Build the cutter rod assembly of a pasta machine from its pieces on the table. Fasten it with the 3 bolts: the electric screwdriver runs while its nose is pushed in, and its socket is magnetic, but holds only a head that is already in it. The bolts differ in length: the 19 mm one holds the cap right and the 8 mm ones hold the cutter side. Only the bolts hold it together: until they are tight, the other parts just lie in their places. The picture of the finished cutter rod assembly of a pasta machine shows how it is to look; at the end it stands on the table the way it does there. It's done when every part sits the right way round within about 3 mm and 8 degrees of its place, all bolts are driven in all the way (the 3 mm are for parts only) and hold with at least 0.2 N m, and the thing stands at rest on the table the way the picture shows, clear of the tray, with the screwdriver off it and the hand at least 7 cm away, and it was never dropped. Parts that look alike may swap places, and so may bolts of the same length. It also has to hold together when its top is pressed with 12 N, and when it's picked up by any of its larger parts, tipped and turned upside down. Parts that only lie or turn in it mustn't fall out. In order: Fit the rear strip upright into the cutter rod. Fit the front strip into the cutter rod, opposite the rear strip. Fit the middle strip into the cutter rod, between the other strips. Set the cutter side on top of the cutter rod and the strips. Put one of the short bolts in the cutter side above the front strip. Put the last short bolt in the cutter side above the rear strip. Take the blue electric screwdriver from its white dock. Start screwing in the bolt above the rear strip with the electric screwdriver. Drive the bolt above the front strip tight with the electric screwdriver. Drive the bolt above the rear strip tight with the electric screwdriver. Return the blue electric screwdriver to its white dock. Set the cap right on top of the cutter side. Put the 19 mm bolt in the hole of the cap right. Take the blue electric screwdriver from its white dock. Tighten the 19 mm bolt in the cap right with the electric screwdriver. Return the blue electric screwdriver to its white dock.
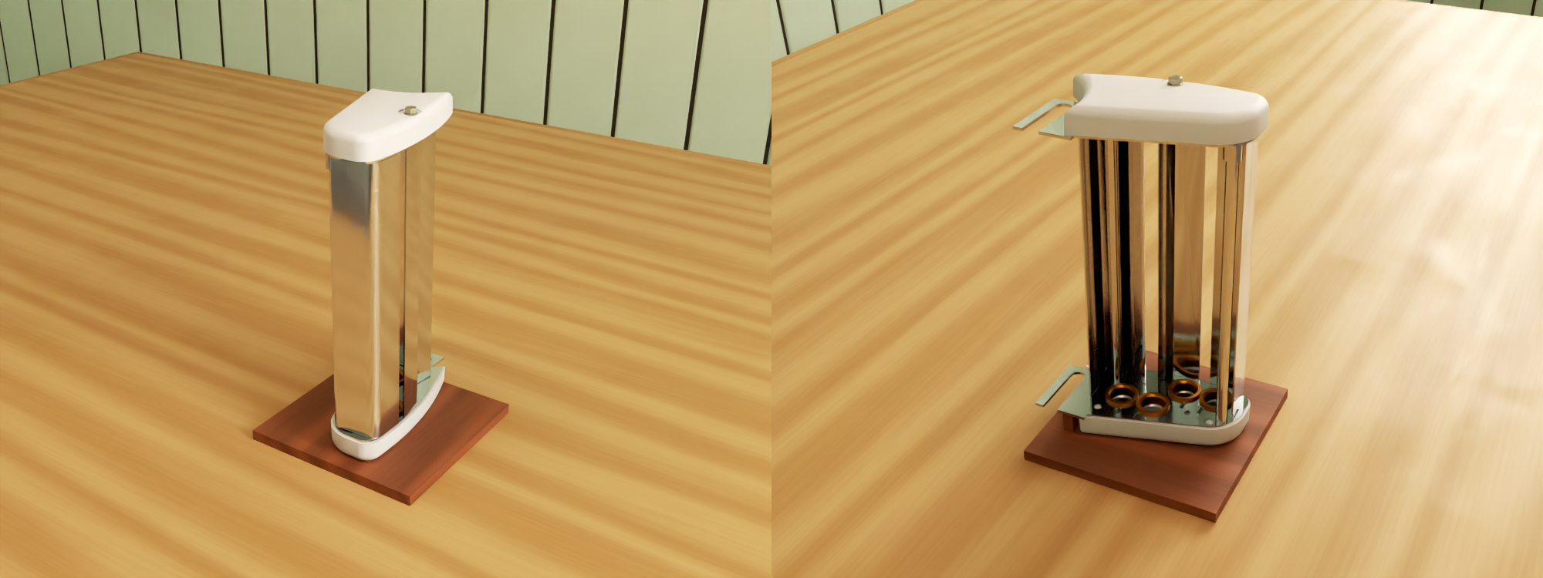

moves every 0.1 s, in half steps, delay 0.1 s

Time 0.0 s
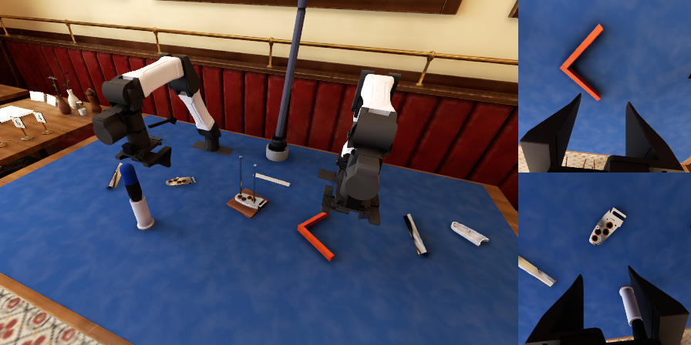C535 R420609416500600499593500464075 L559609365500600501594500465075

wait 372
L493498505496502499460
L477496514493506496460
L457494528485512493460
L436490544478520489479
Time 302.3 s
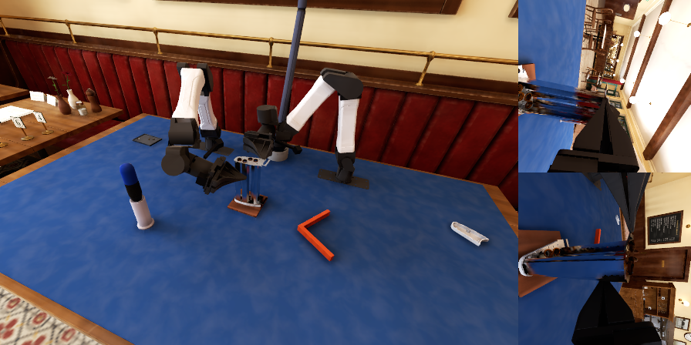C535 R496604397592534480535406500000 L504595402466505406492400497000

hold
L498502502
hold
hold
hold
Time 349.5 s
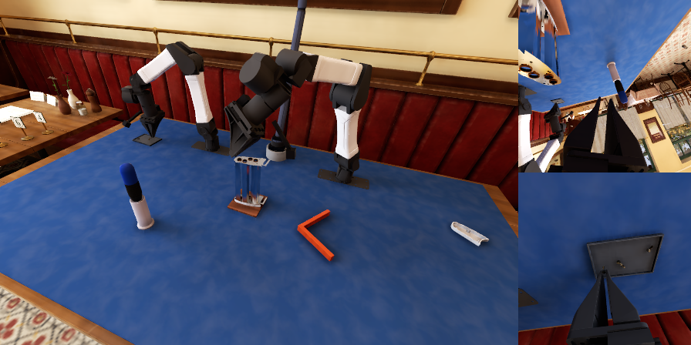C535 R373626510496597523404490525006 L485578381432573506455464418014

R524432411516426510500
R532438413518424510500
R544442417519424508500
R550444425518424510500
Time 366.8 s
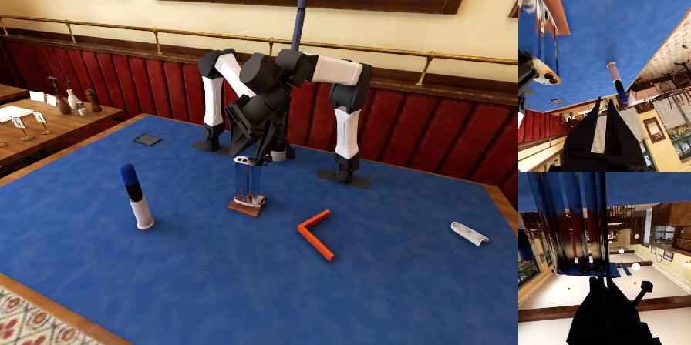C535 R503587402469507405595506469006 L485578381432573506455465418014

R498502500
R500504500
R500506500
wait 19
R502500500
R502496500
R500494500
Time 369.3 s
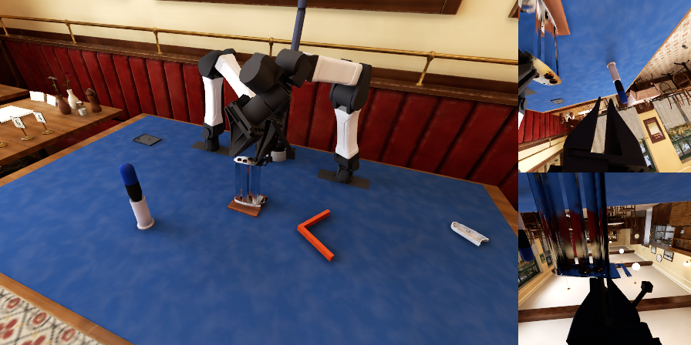C535 R503587402469507405595506469006 L485578381432573506455465418014

hold
R500498500
R500502500
R500504500
R500506500
hold
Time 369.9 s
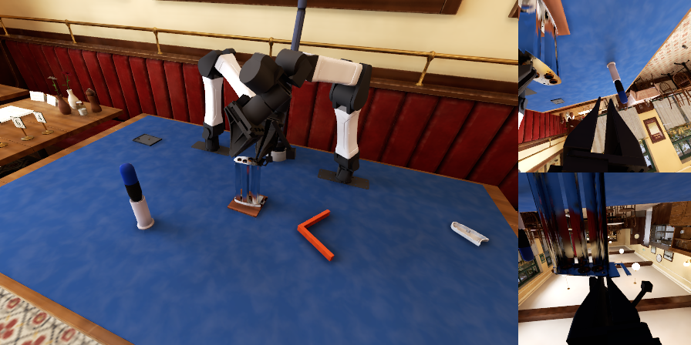C535 R503587402469507405595506469006 L485578381432573506455465418014

R500504500498500498500
hold
hold
hold
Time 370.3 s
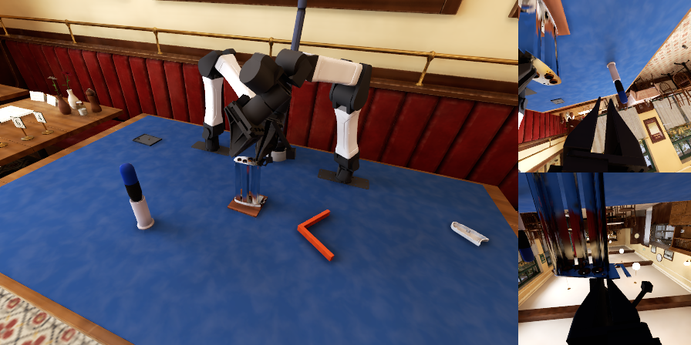C535 R503587402469507405595505469006 L485578381432573506455465418014

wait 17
R502504500
hold
hold
hold
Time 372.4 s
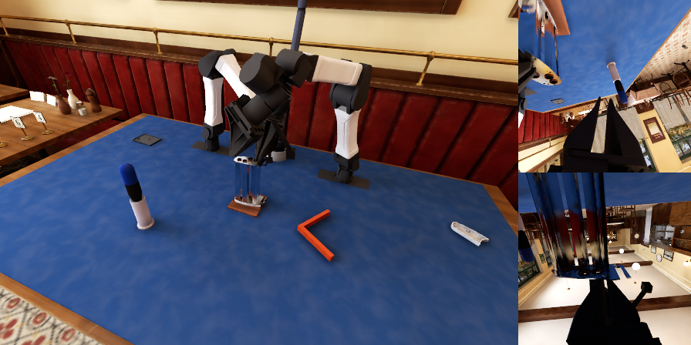C535 R503588402469507405595505469006 L485578381432573506455465418014

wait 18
R500502500500500500514
R500502500500500500504
hold
hold
hold
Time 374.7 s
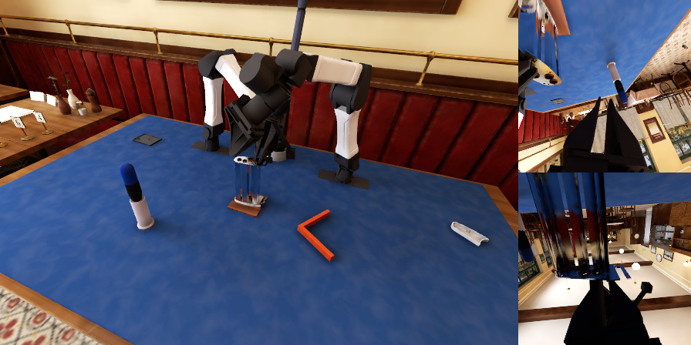C535 R503588402469507405595506469010 L485578381432573506455465418014

hold
hold
hold
hold
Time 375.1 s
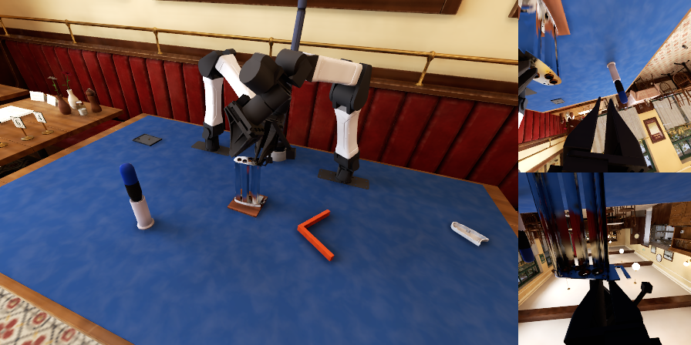C535 R503588402469507405595506469010 L485578381432573506455465418014

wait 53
R503496505
R506488520500500498500
R506482532
R502480539502502500500
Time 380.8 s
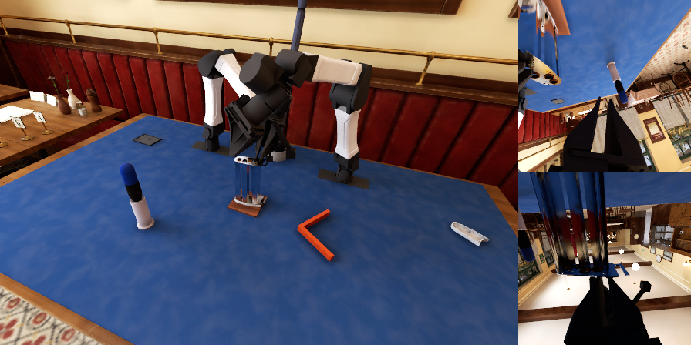C535 R504587405469507405595505470010 L485578381432573506455465418014

R481478541505504507500
R443470539512506519500
R408468538519508528504
R388474540524508533500
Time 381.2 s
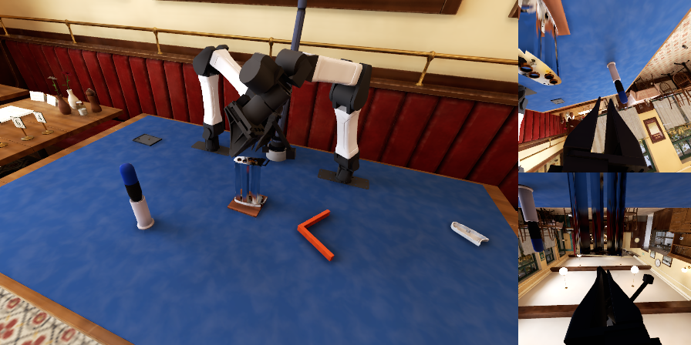C535 R496582412466511407593516468014 L485578381432573506455465418014

R381480543525508536497
R379482542528510532500
R378486536528512530500
R374494527533516527500
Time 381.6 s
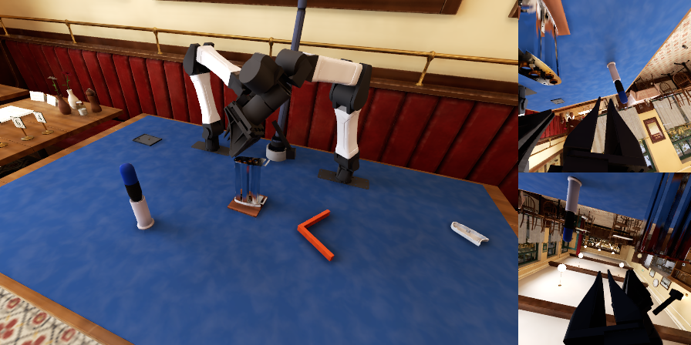C535 R474579420456519412585540466011 L485578381432573506455465418014

R374500519534520523500
R375508513537526518500
R375516513542530515500
R372522516543534509500
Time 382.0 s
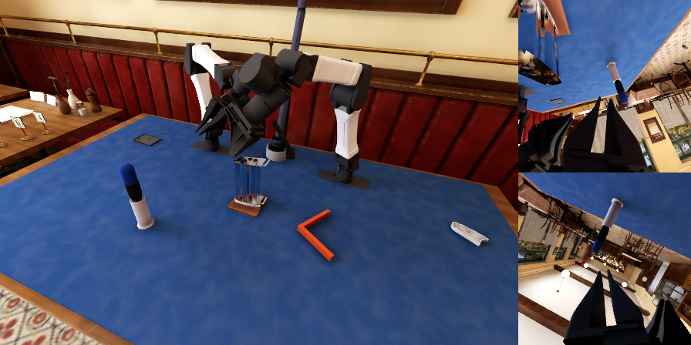C535 R451580423441531426574558465011 L485578381432573506455465418014

R374526519544536503500
R375528521544536497500
R379530524541536490500
R381532531538538485500
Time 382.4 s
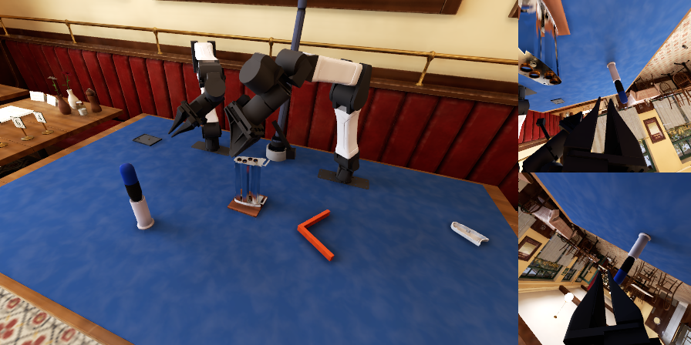C535 R427585426427549452567566466011 L485578381432573506455465418014

R384534535535538481500
R388538540533538478500
R391540545530538475500
R394542550524538474500
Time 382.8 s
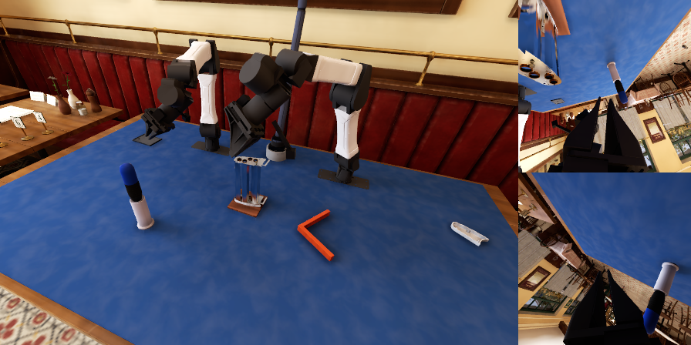C535 R406591432426565481567564463011 L485578381432573506455465418014

R397540556520536471500
R399540563516536471500
R406538568512534470500
R413538576508534469500
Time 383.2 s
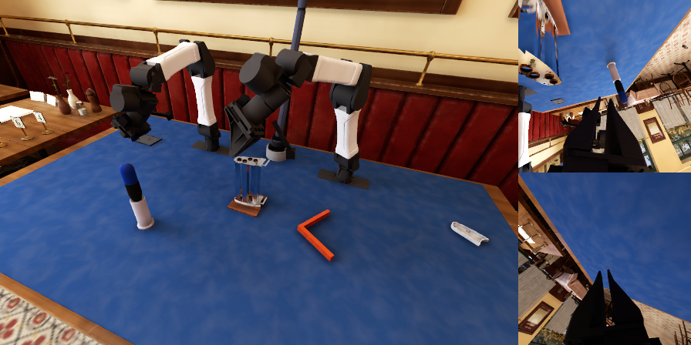C535 R386598442437578503567557453011 L485578381432573506455465418014

R418538581504534470500
R425540587502534470500
R432540590500532471500
R437544595496532471500
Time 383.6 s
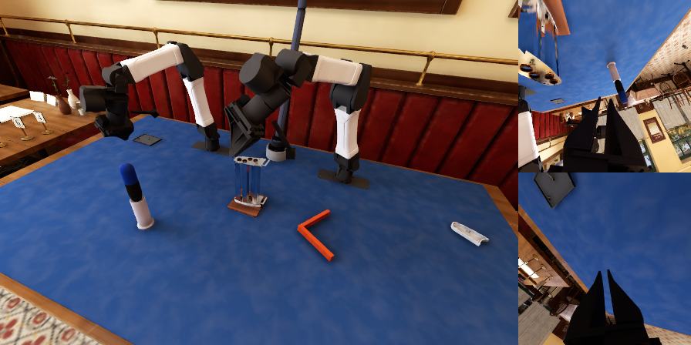C535 R371605457454587516565545439011 L485578381432573506455465418014

R443544599493530472500
R450542602491530474500
R458540606488530477500
R464542607486530479500
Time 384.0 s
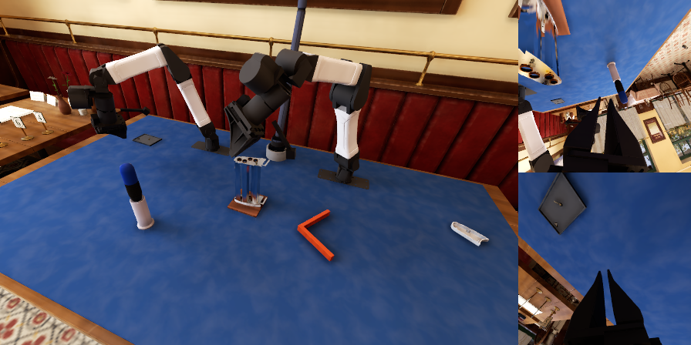C535 R361613476471594518557532424011 L485578381432573506455465418014

R470542608486528481500
R475544611484528480500
R481546612483528484500
R483548611482528488500
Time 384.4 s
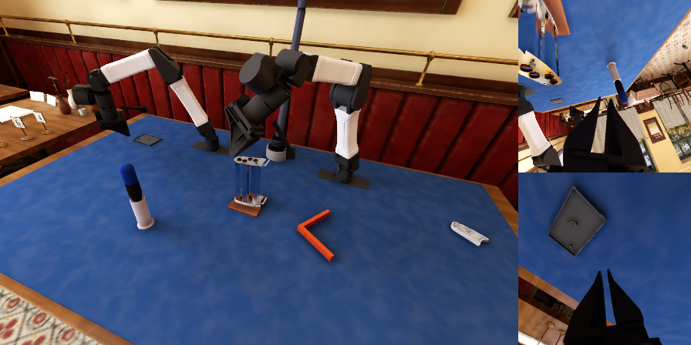C535 R355621497485598512544517412011 L485578381432573506455465418014

R488546598484526490500
R492542578485520495500
R498538559489514496500
R502534541492510498500
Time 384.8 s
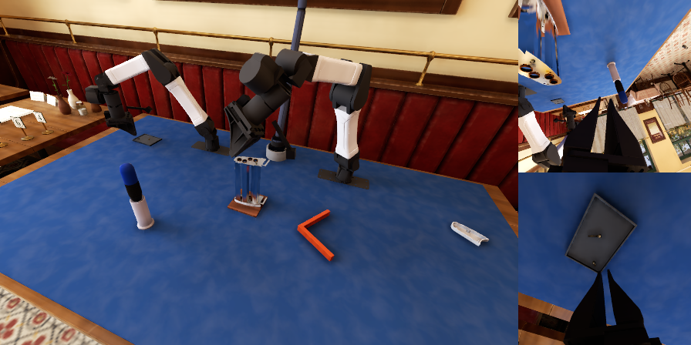C535 R354629512491599504532507405011 L485578381432573506455465418014

R503530525495506497500
R501518513
hold
hold
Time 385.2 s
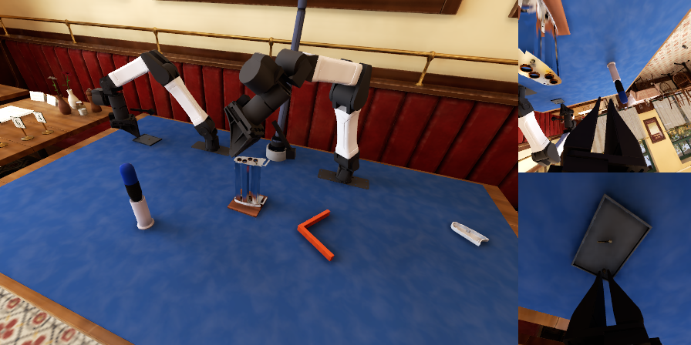C535 R355632515493600503529505404011 L485578381432573506455465418014

R498504500
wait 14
R498506500
R498516500502498500500
R496524499502496500500
R496522499
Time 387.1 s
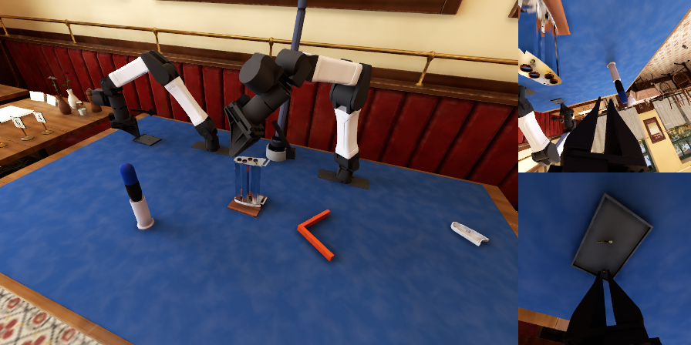C535 R355634515492600503529505404011 L485578381432573506455465418014

R495514497498498502500
R496508497
hold
hold
R498504498
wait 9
R498504498500498500497
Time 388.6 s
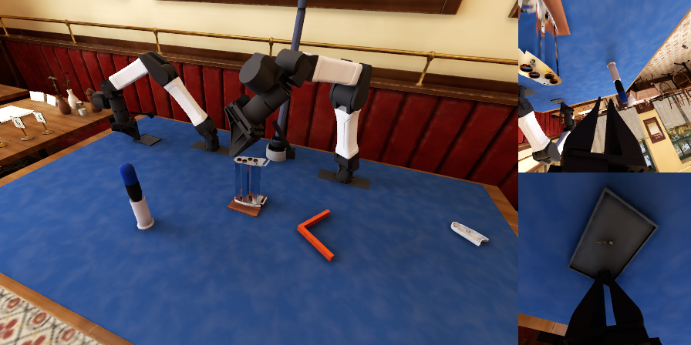C535 R354636515492600503530505405011 L485578381432573506455465418014

hold
R498504500498498500497
hold
R498504498
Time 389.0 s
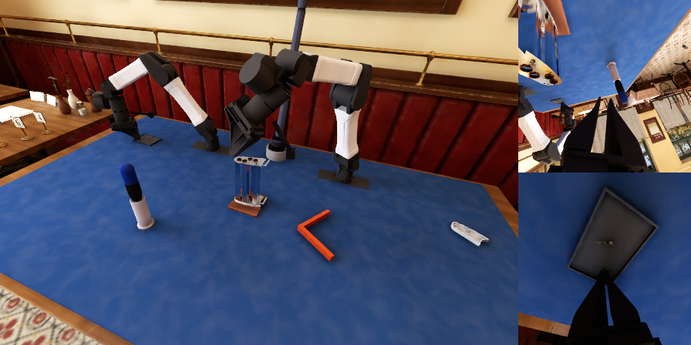C535 R354636515492600503530505405006 L485578381432573506455465418014

R498504498500500502505
hold
hold
R498504498498500500500
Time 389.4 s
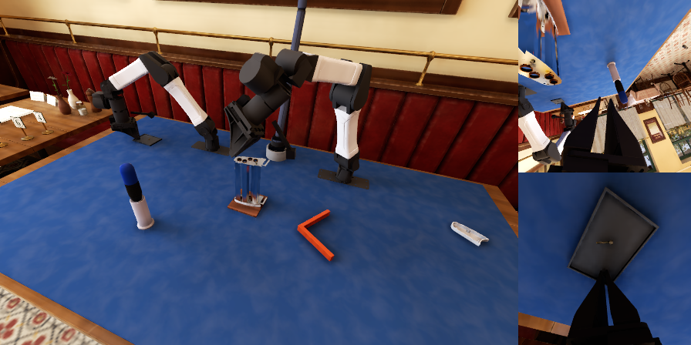C535 R354636515492600503530505405006 L485578381432573506455465418014

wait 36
R501498496500480500500
R504490493502452498500
R502486490504424499500
R498488489506408499500
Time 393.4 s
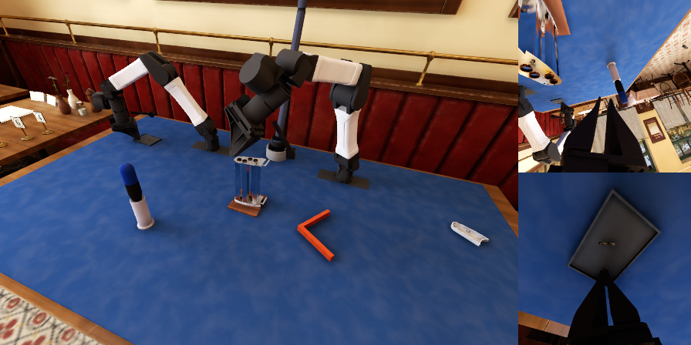C535 R355635514492600503547506412006 L485579381432573506455465418014

R498498489506404499500
R498504489506408499500
R498506491504430501500
R497504495502462500500
